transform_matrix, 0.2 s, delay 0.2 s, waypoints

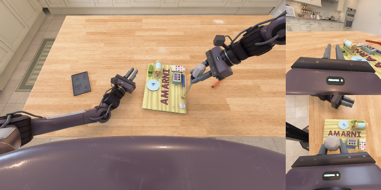R 431 -213 209, 0 58 -81, 100 0 0, 34. L 559 46 80, 87 -50 0, -50 -87 0, 16. Base. Head 0 62. Camera 120 -1 635, 47 0 -88, 0 -100 0
right matrix: 0.001 1.000 -0.001 0.431 0.813 0.000 0.582 -0.213 0.582 -0.002 -0.813 0.209; gripper: 0.034
left matrix: 0.000 -0.501 0.865 0.559 0.003 -0.865 -0.501 0.046 1.000 0.003 0.002 0.080; gripper: 0.016
base: 0.000 0.000 0.000
head: -0.001 1.082

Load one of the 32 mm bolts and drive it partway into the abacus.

right matrix: -0.001 1.000 -0.002 0.430 0.817 0.002 0.576 -0.213 0.576 -0.001 -0.817 0.204; gripper: 0.000
left matrix: 0.000 -0.502 0.865 0.559 -0.002 -0.865 -0.502 0.047 1.000 -0.002 -0.001 0.080
head: 0.000 1.080
